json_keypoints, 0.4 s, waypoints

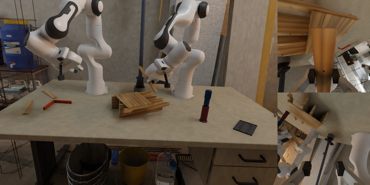R 468 -367 279, -44 67 -60, -56 -72 -41, 46. L 441 56 224, -20 -60 -77, 70 -64 32, 31. Camera 1474 -35 515, -94 2 -33, 0 100 5
{"right": {"points": [520.8, -448.1, 350.8, 486.8, -343.3, 293.0, 449.9, -391.2, 265.8]}, "left": {"points": [464.5, 129.0, 316.5, 458.6, 40.3, 232.0, 423.4, 72.6, 215.6]}}

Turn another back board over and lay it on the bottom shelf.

{"right": {"points": [493.5, -546.2, 319.0, 448.7, -469.1, 232.2, 431.0, -530.0, 212.6]}, "left": {"points": [420.2, 89.6, 284.6, 412.4, 53.9, 169.8, 401.4, 70.9, 167.1]}}
